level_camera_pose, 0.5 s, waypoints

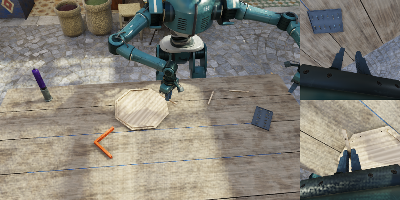R 104 951 866, 1 100 -1, -63 0 -78, 8. L 762 880 869, 0 100 0, 71 0 71, 30. Base. Camera 1064, 0 75 67, 100 0 0
R526738467501600499437500422008 L691720467500600500571500571030 B500500500

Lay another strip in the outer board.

R513747494501600499437500422000
